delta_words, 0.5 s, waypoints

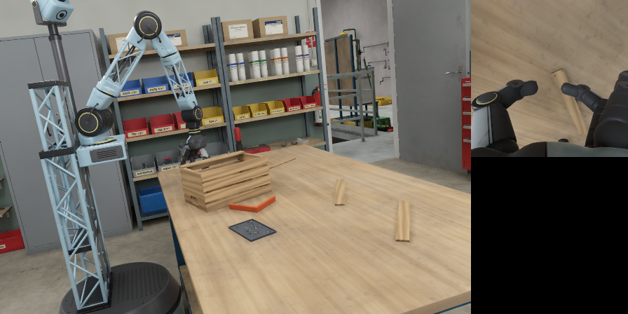R -241 424 1885, -1 100 -1, -64 0 77, 40, tips 0 -33 158, 30 124 157, 0 31 160, -30 125 157. Base. Camera 1250, -3 20 98, 99 13 0

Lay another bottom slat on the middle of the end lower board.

R left 13 down 37 away 25 ccw 27 open 1t500500500i500500500m500500500r500500500
